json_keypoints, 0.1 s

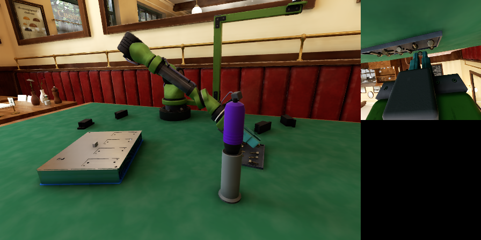R 269 408 33, 12 82 -56, -99 14 -1, 11. Camera 831 410 283, -86 -40 -31, -40 91 -4
{"arm": {"points": [255.1, 310.2, 101.1, 284.4, 406.2, 33.6, 253.9, 410.4, 33.3]}}

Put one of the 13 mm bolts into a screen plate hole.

{"arm": {"points": [262.8, 302.8, 124.5, 290.2, 396.1, 53.4, 270.0, 398.8, 52.1]}}
